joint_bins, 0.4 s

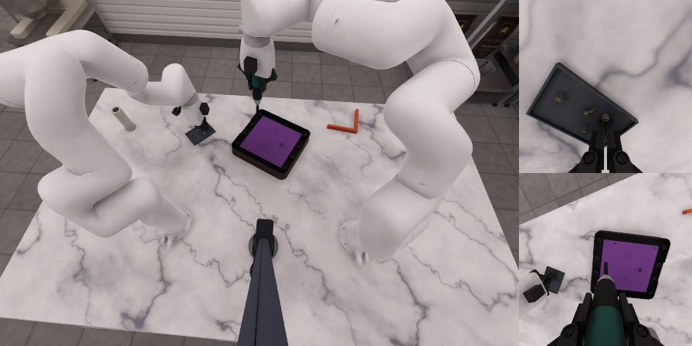R joints 38 20 5 83 -2 76 64, 487 60 272, 0 0 -100, -34 -94 0, 34. L joints 138 -20 -138 137 -8 30 90, 490 299 30, -1 -16 -99, 100 -8 0, 3. Camera -98 5 787, 44 4 -90, 8 -100 0

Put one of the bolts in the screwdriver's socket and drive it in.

128 126 128 130 128 129 132 0 126 130 130 128 129 130 127 0
